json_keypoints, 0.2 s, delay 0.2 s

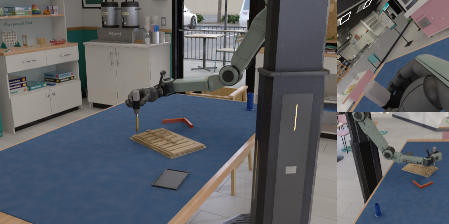R 173 625 182, -95 25 -18, 27 96 -9, 23, tips 16 35 148, 30 76 150, 8 78 150, -14 52 67. Base. Camera -1552 682 637, 95 -12 -28, -12 -99 -1
{"arm": {"points": [287.6, 594.7, 204.0, 167.7, 604.0, 183.9, 179.2, 645.1, 180.1], "thumb": [16.3, 35.0, 148.2], "index": [29.8, 75.8, 149.8], "middle": [8.0, 78.2, 149.6], "ring": [-14.2, 51.5, 67.0]}, "base": [0.0, 0.0, 0.000]}

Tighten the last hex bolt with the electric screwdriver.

{"arm": {"points": [286.6, 596.0, 201.2, 168.8, 612.7, 180.6, 176.2, 639.1, 178.1], "thumb": [23.7, 74.4, 131.9], "index": [27.9, 56.0, 142.7], "middle": [7.3, 58.0, 141.0], "ring": [-14.3, 51.6, 67.0]}, "base": [-0.3, 0.0, 0.000]}
